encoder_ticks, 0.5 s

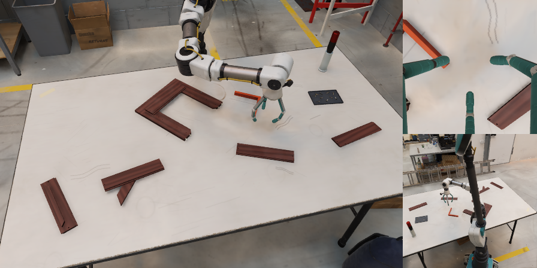R joints 83 74 -63 75 -93 102 -109, 546 -513 823, -7 9 -99, 33 -94 -11, 80, tips 0 -46 200, 40 23 200, -40 23 200. Torso joints 205. Base. Camera 635 -1492 1783, -24 61 -76, 93 38 1
2995,2885,1336,2898,993,3213,803,80,0,-46,200,40,23,200,-40,23,200,205,0,0,2048

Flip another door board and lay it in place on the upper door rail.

3079,2793,1308,2533,884,3178,591,80,0,-47,200,40,23,200,-39,23,200,206,0,0,2048
